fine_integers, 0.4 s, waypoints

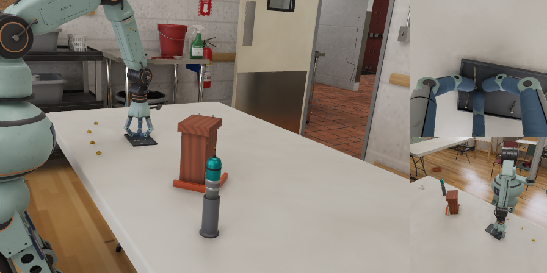R 478 210 3, 2 5 -100, -44 -90 -5, 14, tips 0 -15 133, 13 8 133, -13 7 133. Base. Camera -101 -1245 494, 50 81 -29, 86 -51 6
47830,20983,326,-30093,6971,-135,1448,0,-1544,13274,1291,765,13272,-1336,742,13273,0,0,0

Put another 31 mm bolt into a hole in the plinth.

48135,21499,126,-30104,6940,-133,1472,0,-1470,13279,1309,782,13287,-1359,758,13290,-1,42,0
